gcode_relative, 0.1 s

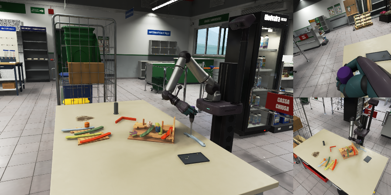R 359 191 173, -78 27 -56, 28 96 6, 0, tips 17 42 122, 23 55 124, 6 57 124, -10 43 55, -22 42 51. Base. Camera 1208 1304 573, -39 -90 -22, -92 39 3

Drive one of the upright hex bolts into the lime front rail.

G91 G1 X0.3 Y0.4 Z-0.7
